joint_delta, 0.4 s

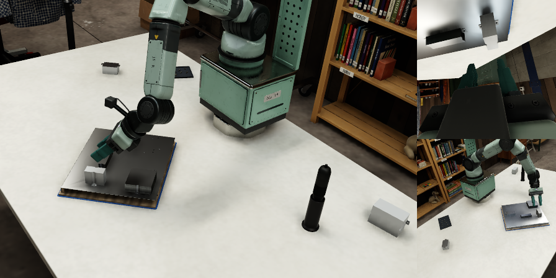R joints -11 56 16 99 -90 52 -37, 566 40 885, 47 -52 -71, 74 67 0, 39. Camera 1040 1033 1687, -54 -62 -57, -78 62 7

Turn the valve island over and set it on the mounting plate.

R582465499546607483525511
